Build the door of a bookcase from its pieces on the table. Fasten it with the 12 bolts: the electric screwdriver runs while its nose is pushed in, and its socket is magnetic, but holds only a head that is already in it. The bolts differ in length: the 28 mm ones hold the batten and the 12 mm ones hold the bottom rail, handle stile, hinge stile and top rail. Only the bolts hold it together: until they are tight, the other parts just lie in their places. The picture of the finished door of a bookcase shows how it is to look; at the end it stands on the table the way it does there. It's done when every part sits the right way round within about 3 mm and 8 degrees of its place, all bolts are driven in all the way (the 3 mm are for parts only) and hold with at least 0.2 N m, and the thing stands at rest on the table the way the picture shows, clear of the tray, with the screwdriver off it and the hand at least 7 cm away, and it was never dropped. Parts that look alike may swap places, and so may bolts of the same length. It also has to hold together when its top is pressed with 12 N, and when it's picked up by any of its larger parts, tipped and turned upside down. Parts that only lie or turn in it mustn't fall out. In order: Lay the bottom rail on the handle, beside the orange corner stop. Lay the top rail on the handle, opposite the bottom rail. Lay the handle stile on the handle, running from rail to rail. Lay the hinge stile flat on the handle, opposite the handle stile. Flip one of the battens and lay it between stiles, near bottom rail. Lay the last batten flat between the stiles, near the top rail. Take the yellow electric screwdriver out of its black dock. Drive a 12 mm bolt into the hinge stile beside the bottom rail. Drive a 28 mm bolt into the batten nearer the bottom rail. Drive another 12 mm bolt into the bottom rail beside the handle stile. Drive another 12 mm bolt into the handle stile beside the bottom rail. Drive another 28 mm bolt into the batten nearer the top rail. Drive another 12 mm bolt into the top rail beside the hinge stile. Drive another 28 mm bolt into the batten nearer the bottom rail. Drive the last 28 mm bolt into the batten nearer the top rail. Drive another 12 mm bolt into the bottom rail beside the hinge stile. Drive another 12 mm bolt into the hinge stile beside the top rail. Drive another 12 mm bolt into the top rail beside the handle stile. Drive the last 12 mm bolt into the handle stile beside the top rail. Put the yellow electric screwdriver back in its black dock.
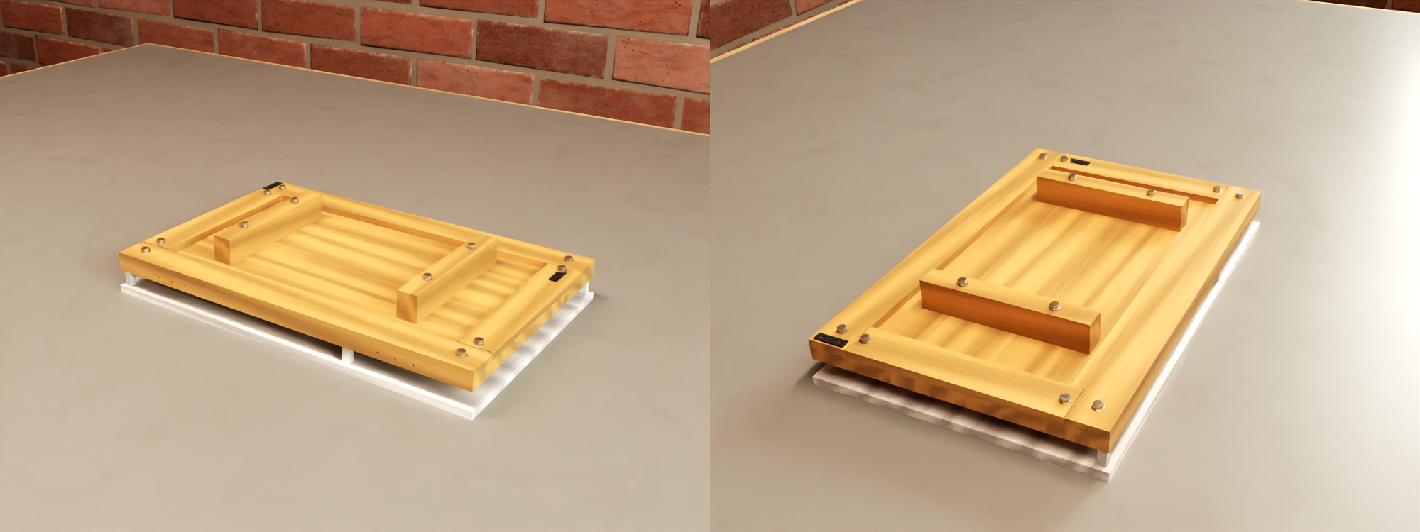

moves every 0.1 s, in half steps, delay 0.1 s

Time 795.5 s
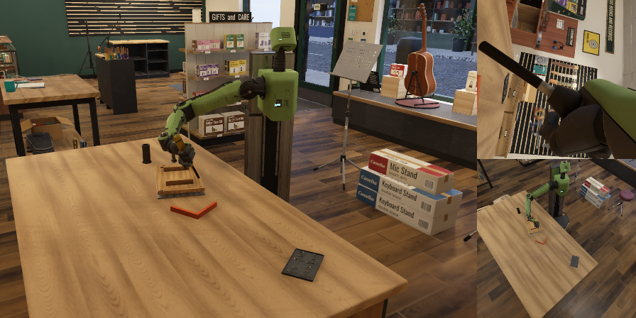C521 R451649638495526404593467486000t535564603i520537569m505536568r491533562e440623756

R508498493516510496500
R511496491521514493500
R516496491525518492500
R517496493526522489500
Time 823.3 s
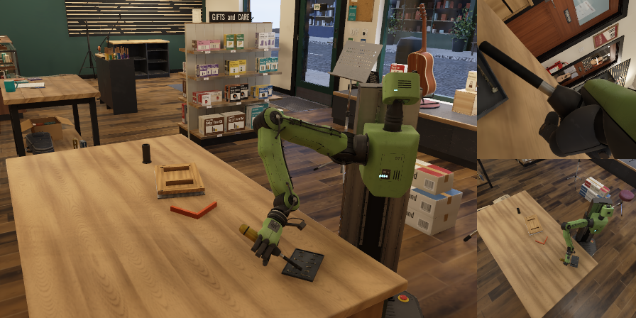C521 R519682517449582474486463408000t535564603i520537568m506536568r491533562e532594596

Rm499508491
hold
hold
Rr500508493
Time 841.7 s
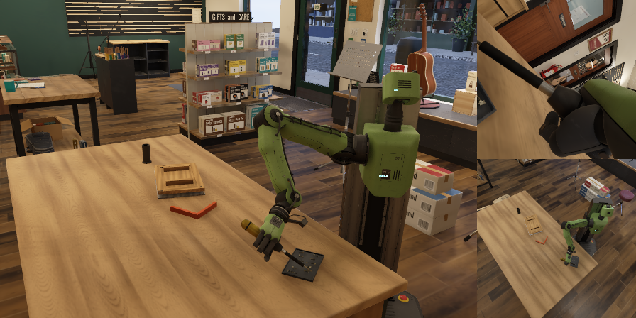C521 R520677515448580472487460409000t535564603i520537569m505536568r491533562e532592597

R501480502496498502500m500508490
R499460503493498503500
R499452503491496504500
R503458503493496503500m501507490
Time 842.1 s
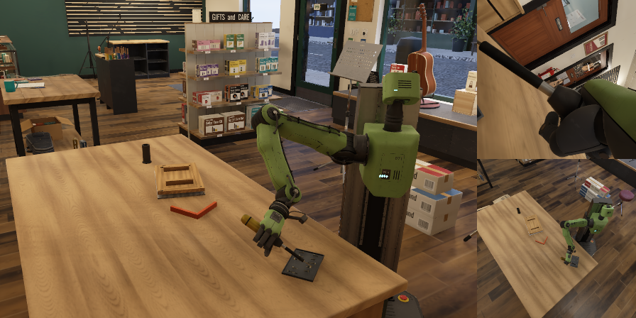C521 R520672516447578468489456411000t535564603i520537569m505536568r491533562e530593602

R503474501
hold
hold
hold
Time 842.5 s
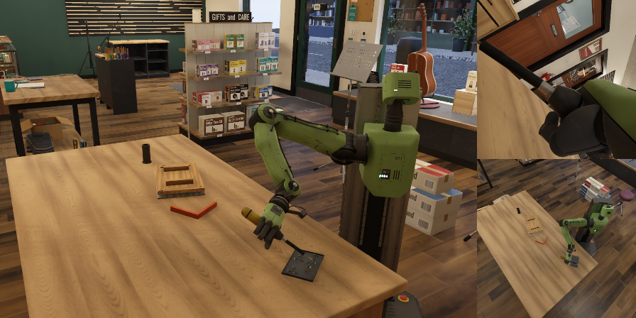C521 R520667516446577465491454412000t535564603i520537569m506536568r491533562e528594608

Ri501509488r500508493
hold
R505500496 B500500506
R514498488502498499500 B500500516
R529496471504494498500 B500500530
R545496456504492498500m500508491 B500500542
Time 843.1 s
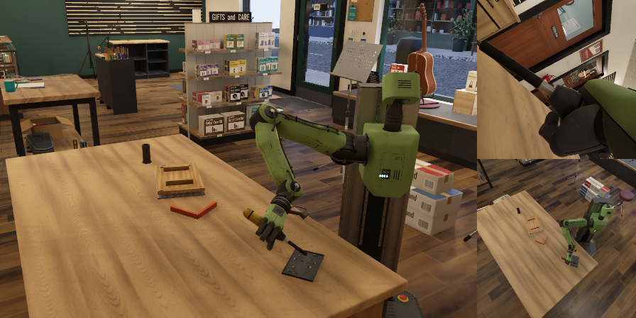C521 R523667513447577464493454412000t535564603i520537569m506536568r491533562e530592604

R553498450504492498500 B500500554
R555500456503492501500 B500500563
R552500463501492502500 B500500570
R543498474500494500500 B500500575
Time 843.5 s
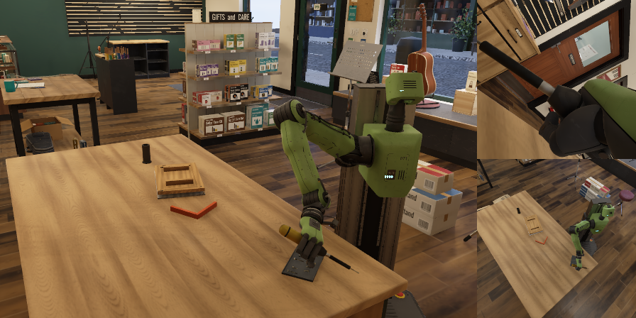C521 R553667487456578456511456411000t535564603i520537569m506536568r491533562e550581570

R535496481500494500500m499507490 B500500579
R530498490 B500500581
R520496496r499508493 B500500580
B500500577
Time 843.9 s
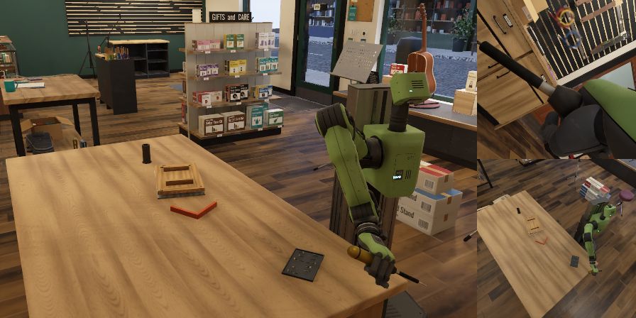C521 R596667466468577445534456417000t535564603i520537569m505536568r491533562e578578544

R493496503 B500500571
R481496506500502500500 B500500564
R466496507501504497500m500508491 B500500555
R456498507501506497500 B500500544
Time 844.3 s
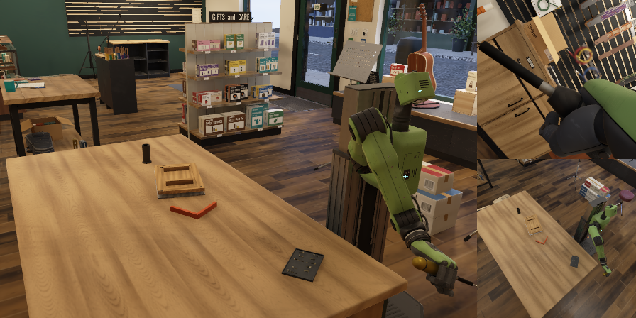C521 R631667458480577440551456426000t535564603i520537568m505536568r491533562e597578531

R442498506499508498500 B500500532
R434500508500508500500 B500500519
R428500508499508498500m501508490
R431504507499508498500 B497500501
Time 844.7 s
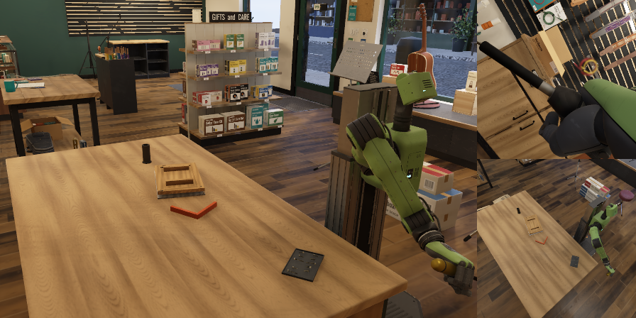C521 R638667457484577439554455429000t535564603i520537569m505536568r491533562e591583528

R446504505499506498500 B493500499
R469504504498504501500 B488500500
R485500506 B483500500
R497500503500502500500 B479500500
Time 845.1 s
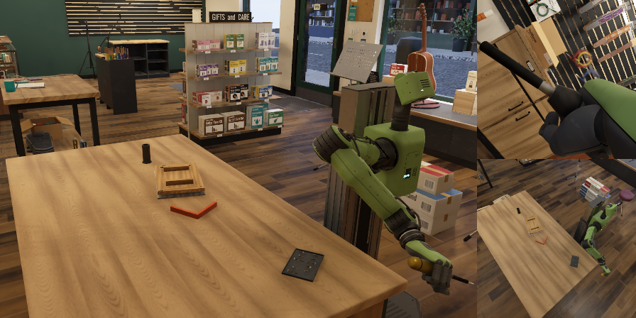C521 R625667460482577439550454427000t535564603i520537569m506536568r491533562e572593536

R499500503 B475500500
B470500500
B465500500
Rm500508490 B461500500
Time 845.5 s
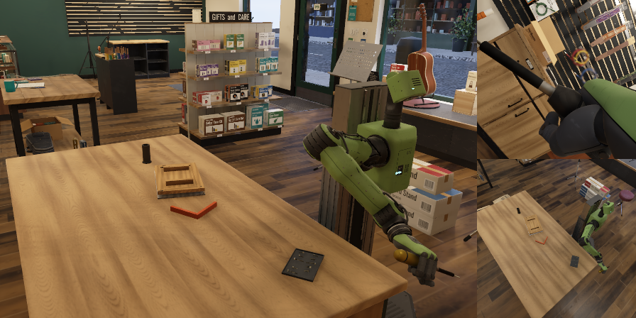C521 R620668469482577439550454427000t535564603i520537569m506536568r491533562e566594545

B458500500
B454500500
B450500500
B446500500
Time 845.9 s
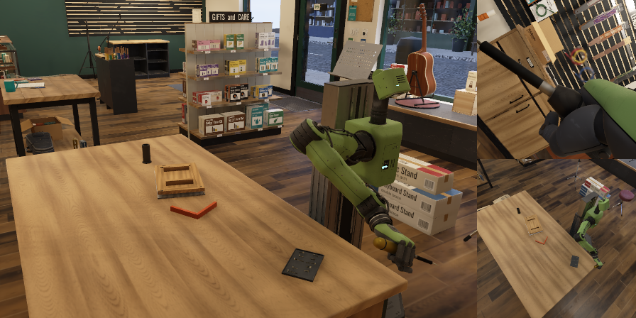C521 R611668484482577439550454427000t535564603i520537569m506536568r491533562e557594560

Rm499508490 B443500500
B440500500
B438500500
B435500500
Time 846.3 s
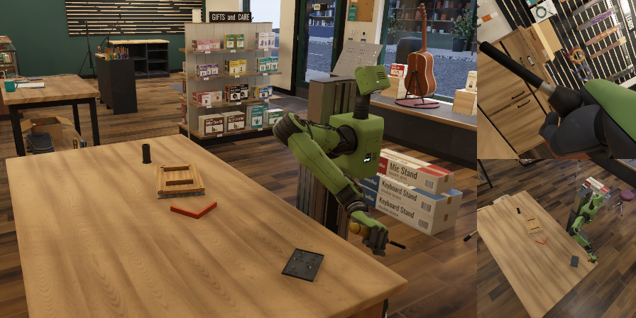C521 R599667505482577439550453427000t535564603i520537569m505536568r491533562e546594580

B432500500
B429500500
Rm500508490 B427500500
B426500500
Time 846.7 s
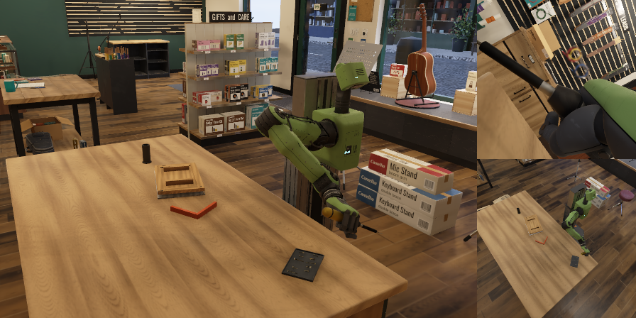C521 R585667529482577439550453427000t535564603i520537569m505536568r491533562e532594605

B425500500
Rm501508490 B423500500
B422500500
B421500500
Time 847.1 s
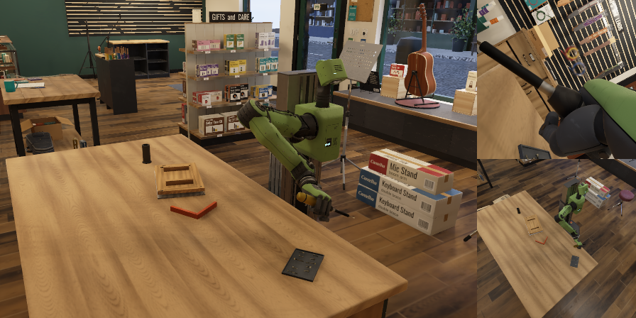C521 R570667556482577439550453427000t535564603i520537569m505536568r491533562e516594632

B421500500
B421500500
B421500500
B422500500
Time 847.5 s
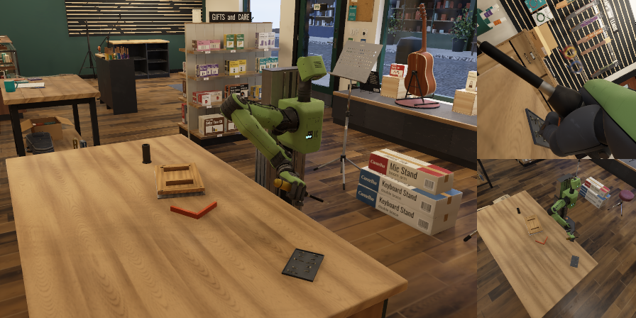C521 R553667585482577439550453427000t535564603i520537569m506536568r491533562e500594661

B423500500
B424500500
Rm500508490 B424500500
B426500500
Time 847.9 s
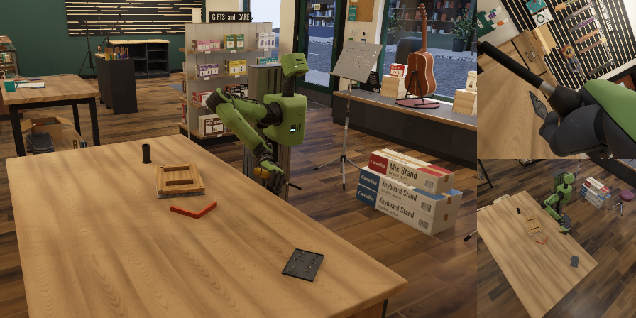C521 R537667613482577439550453427000t535564603i520537569m506536568r491533562e483594689

B428500500
B430500500
B432500500
B435500500
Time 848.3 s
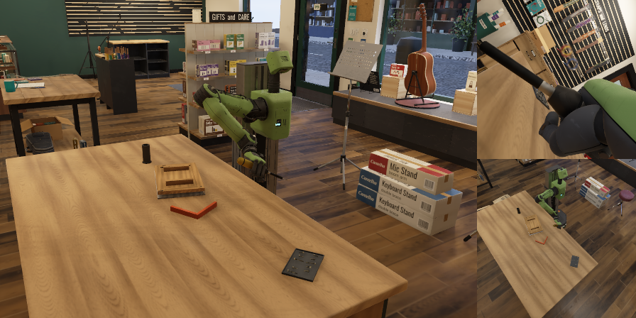C521 R522667639482577439550453427000t535564603i520537569m506536568r491533562e468594715

B437500500
Rm499508491 B441500500
B443500500
Ri502509488 B447500500
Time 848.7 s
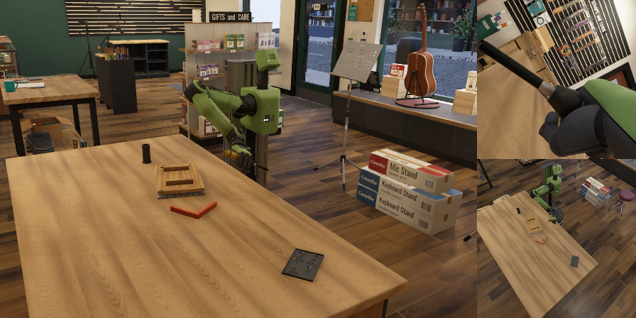C521 R509667662482577439550453427000t535564603i520537569m505536568r491533562e455594738

B450500500
B454500500
B458500500
Rm500507490 B462500500
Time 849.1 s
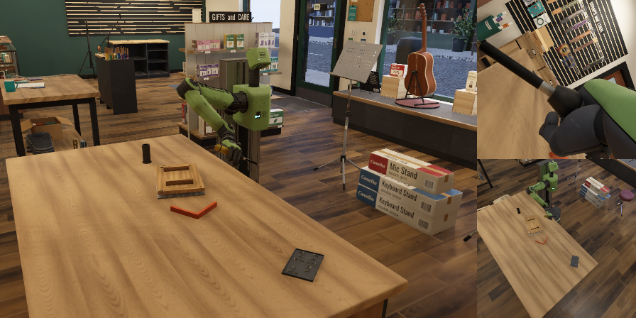C521 R498667681482577439550453427000t535564603i520537569m505536568r491533562e444594756

B466500500
B471500500
B475500500
B480500500
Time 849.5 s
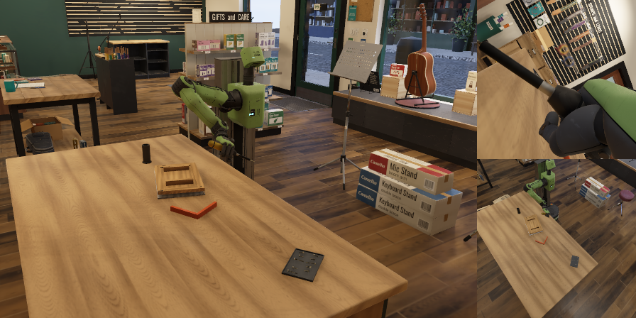C521 R491667693482577439550453427000t535564603i520537568m505536568r491533562e437594769

Rm501508491 B484500500
B489500500
Ri501509488 B493500500
hold
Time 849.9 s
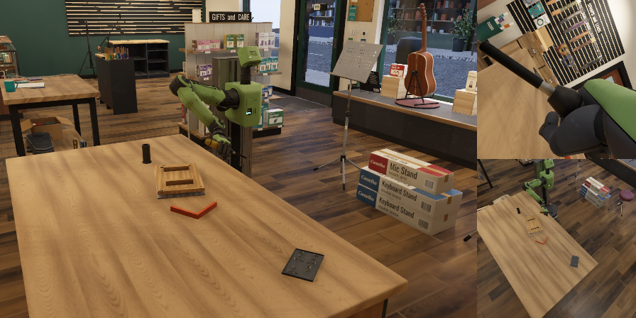C521 R487667699482577439550453427000t535564603i520537568m506536568r491533562e434594775

hold
hold
hold
hold
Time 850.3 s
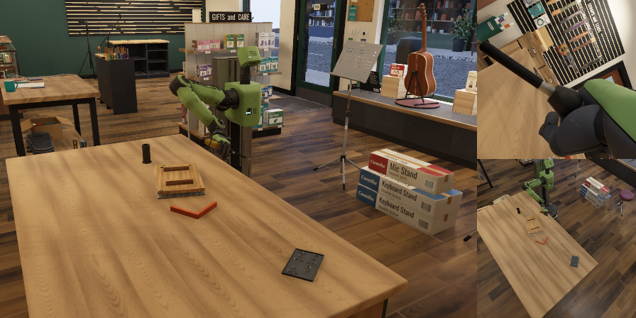C521 R487667700482577439550453427000t535564603i520537569m506536568r491533562e433594775

Rm500507490
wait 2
Rm499508490
hold
R501498502
hold
R498494496499500503500
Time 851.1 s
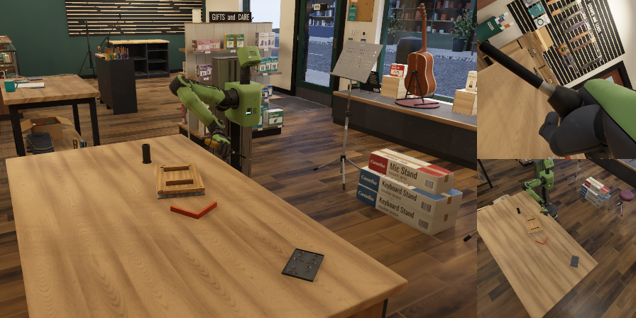C521 R487667700482577439550453427000t535564603i520537568m505536568r491533562e433594775

R492482486494500507500m500508491
R484466472490500513500
R473452461486500519500i501510489
R466442454482502525500
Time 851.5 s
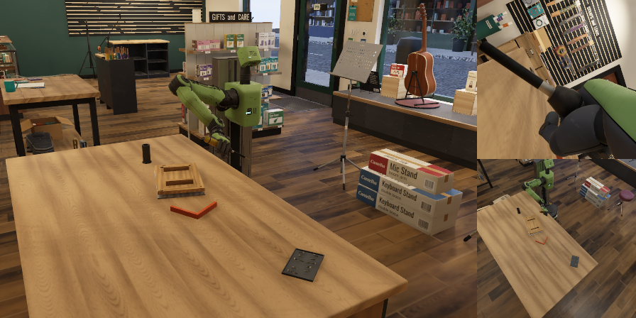C521 R485663697478573435552453429000t535564603i520537568m505536568r491533562e433594776

R457440448482504529500
R451444449483504533500r499508492
R447450450486504534500
R445454451488506533500m501507490
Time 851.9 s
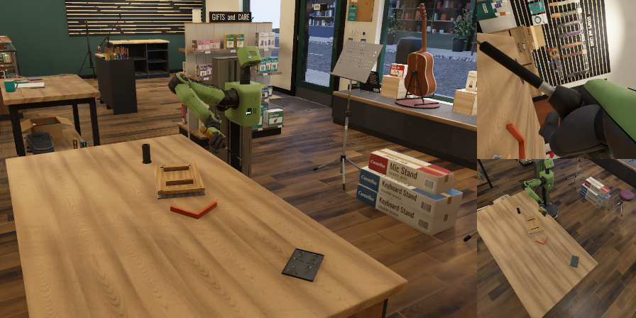C521 R476651686464558427560455434000t535564603i520537569m505536568r491533562e432593778

R443458452490506534500
R443462452493508535500r499508493
R442468454493508535500
R441472455495510535500i501509488
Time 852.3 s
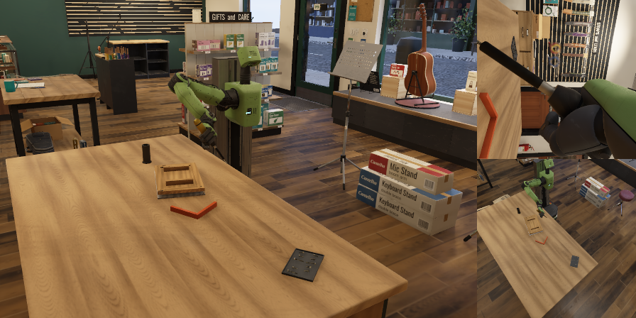C521 R463642675448541425568466435000t535564603i520537569m506536568r490533562e432592778

R441478455497510536500
R441480455497510536500
R439484456499510535500m500508491
R441490457501510534500
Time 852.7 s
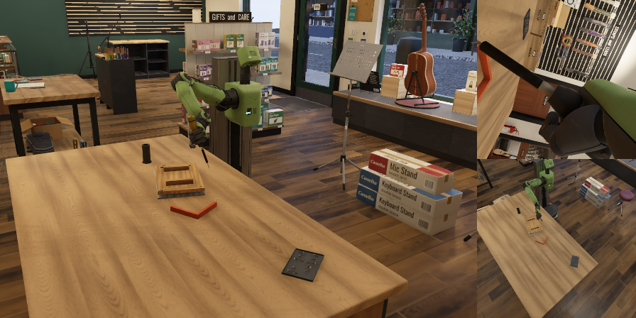C521 R450636666434523428570482431000t535564603i520537568m506536568r490533562e437591775

R449500454502510532500
R464508454504506526500
R481512458503502518500
R493510468503502512500
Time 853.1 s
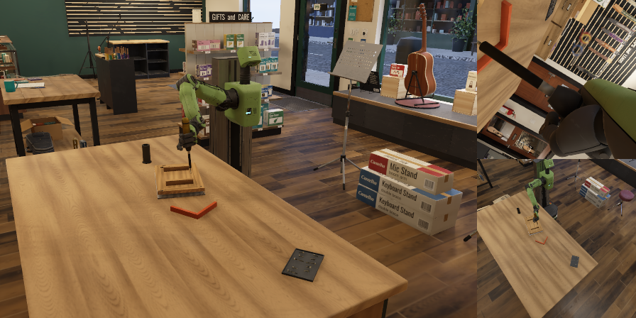C521 R440634656427507432568499426000t535564603i520537568m506536568r490533562e445592768

hold
R501500497
hold
hold
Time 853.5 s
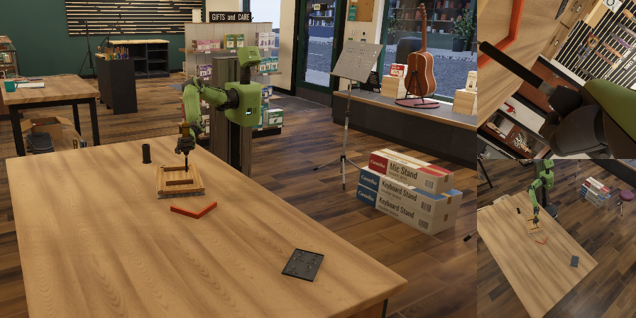C521 R439636652426503433567503426000t535564603i520537568m506536568r490533562e450594765

Rm499508491
Ri502509489r500509494
hold
hold
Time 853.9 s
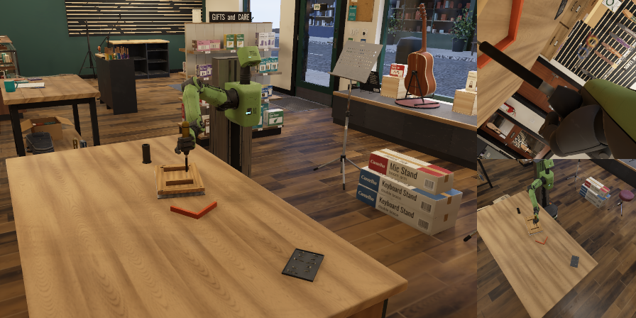C521 R439636652426503433567503426000t535564603i520537569m505536568r491533562e450594765

hold
Rr499508493
Ri501509488
Rm500507490
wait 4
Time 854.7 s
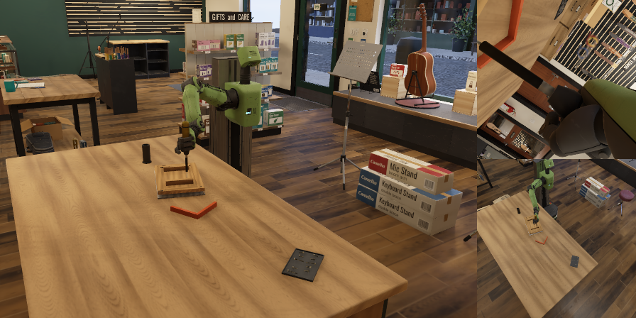C521 R439636652426504433567503426000t535564603i520537569m505536568r491533562e450594765

Rm501508491
hold
hold
Rr499508492
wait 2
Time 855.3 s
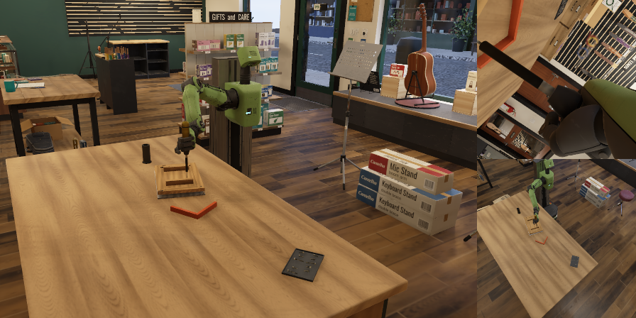C521 R439636652426504433567503426000t535564603i520537569m506536568r491533562e450594765

hold
Rm500507490
hold
hold
hold
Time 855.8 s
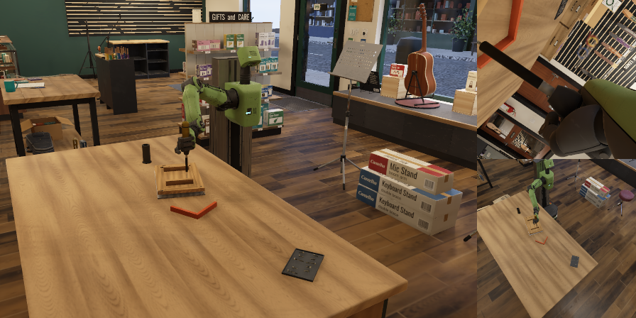C521 R439636652426504433567503426000t535564603i520537568m506536568r491533562e450594765

hold
Rm499508491r500509493
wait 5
Rm500508491
hold
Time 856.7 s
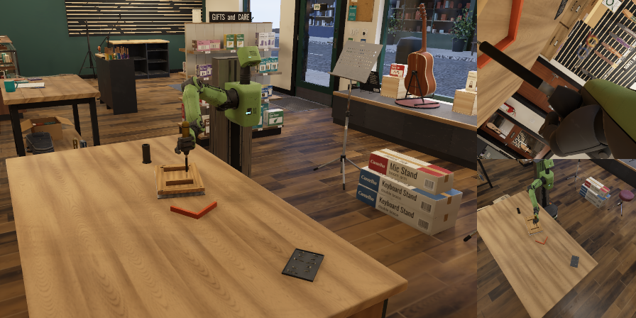C521 R439636652426504433567503426000t535564603i520537568m505536568r491533562e450594765

hold
Rr499508494
hold
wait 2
Rr499508493
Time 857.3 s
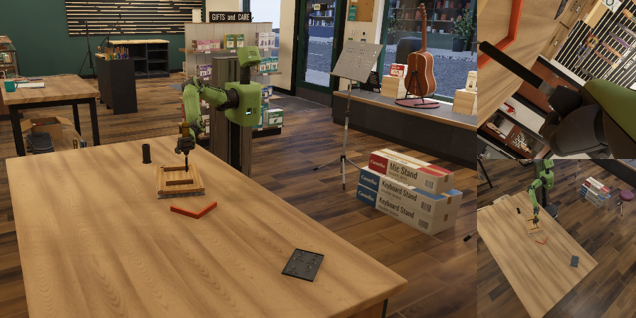C521 R439636652426504433567503426000t535564603i520537569m505536568r491533562e450594765

hold
hold
Rm501507490
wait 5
Rm500508491
hold
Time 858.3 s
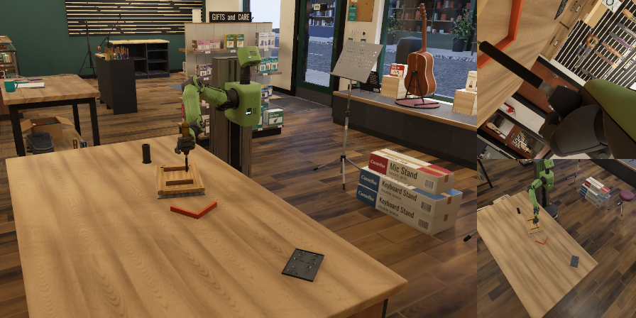C521 R439636652426504433567503426000t535564603i520537568m506536568r491533562e450594765

hold
hold
hold
hold
Rm499508490
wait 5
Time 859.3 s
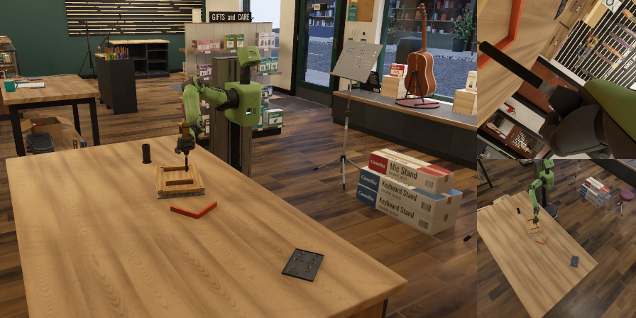C521 R439636652426504433567503426000t535564603i520537569m505536568r491533562e450594765

hold
Rm500508490
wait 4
Rm501508490
hold
hold
Rr500508493
hold
hold
hold
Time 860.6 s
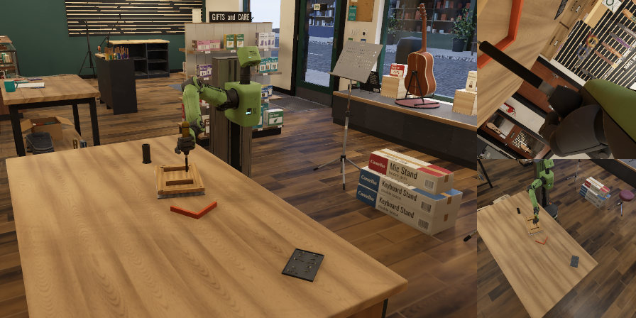C521 R439636652426504433567503426000t535564603i520537568m506536568r491533562e450594765

Rm500508490
hold
Rr499508493
Rm499508490
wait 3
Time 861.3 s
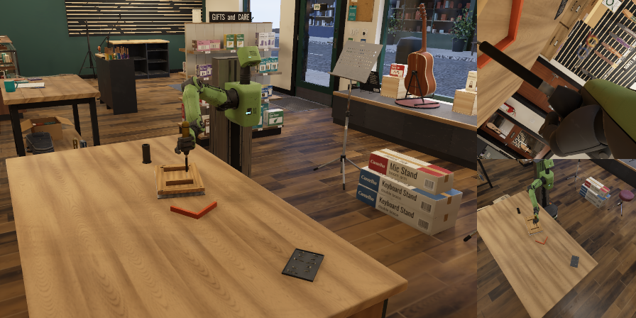C521 R439636652426504433567503426000t535564603i520537568m505536568r491533562e450594765

Ri501510489
hold
hold
hold
hold
Rm500508490
hold
hold
hold
Rm501508491
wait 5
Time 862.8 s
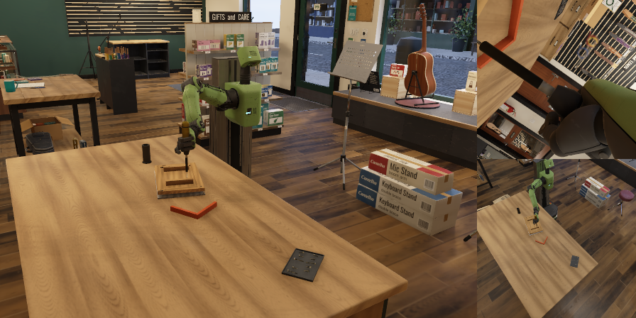C521 R439636652426504433567503426000t535564603i520537569m506536568r491533562e450594765

hold
Rm500507490
hold
Ri502509488
hold
Rm499508490
hold
Ri501509488
hold
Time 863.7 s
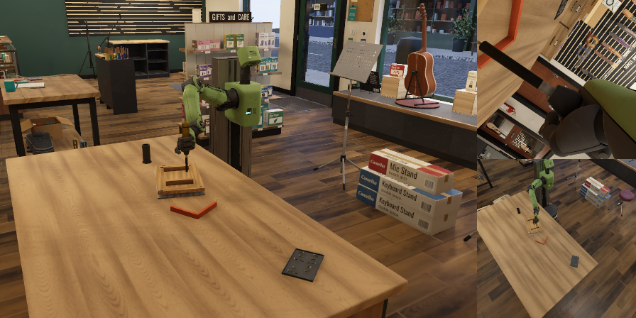C521 R439636652426504433567503426000t535564603i520537569m505536568r491533562e450594765

hold
hold
hold
Rm500508491
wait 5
Rm501508490
hold
hold
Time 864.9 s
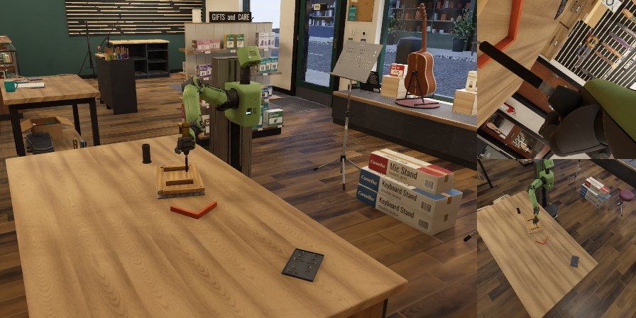C521 R439636652426504433567503426000t535564603i520537568m506536568r491533562e450594765

hold
hold
hold
Rm500508490
hold
hold
hold
Rm499508490
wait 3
